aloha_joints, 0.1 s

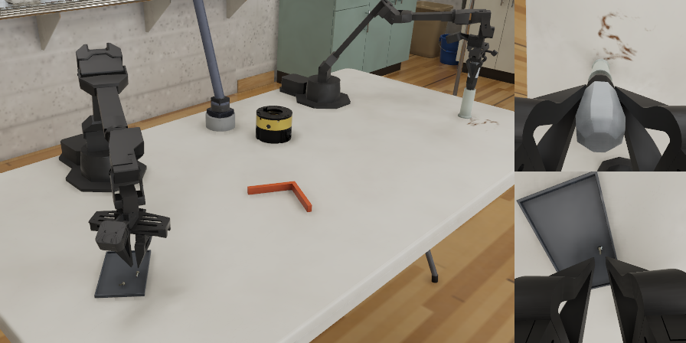R joints -24 32 79 0 69 28, 507 -672 41, 0 0 -100, 79 61 0, 13. L joints -28 37 49 -1 95 -13, 521 719 153, -1 1 -100, 25 -97 -1, 33. Camera 1310 -1138 703, -63 63 -45, 70 71 2
[-0.490, 0.639, 0.854, -0.014, 1.659, -0.235, 0.50, -0.424, 0.558, 1.373, -0.001, 1.210, 0.489, 0.20]

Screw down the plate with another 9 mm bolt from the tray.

[-0.490, 0.639, 0.854, -0.014, 1.659, -0.235, 0.43, -0.425, 0.570, 1.386, 0.002, 1.187, 0.476, 0.15]
